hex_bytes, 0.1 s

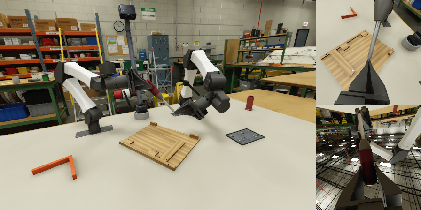R -42 138 655, 99 -12 -2, 4 9 100, 35. L 79 260 640, -80 60 -2, 2 7 100, 1. Camera 1161, -2 33 94, 100 5 0

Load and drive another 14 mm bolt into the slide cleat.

7F28038037FB7ED802AAF81180680280D83A804FFF
